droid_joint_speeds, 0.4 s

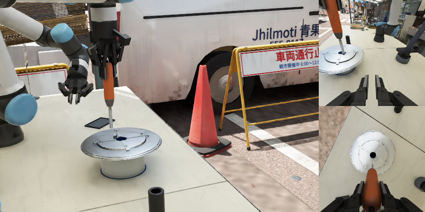R joints 38 11 83 94 89 -83, 422 40 317, -1 1 -100, -86 -51 0, 32. L joints -29 -12 133 65 50 29, 330 241 188, -24 -87 -42, -97 22 9, 14. Camera 213 -1107 557, 29 91 -30, 95 -32 -4

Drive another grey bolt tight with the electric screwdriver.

[0.01, 0.17, -0.16, 0.01, 0.00, 0.01, 0.74, 0.00, 0.00, 0.00, 0.00, 0.00, 0.00, 0.84]
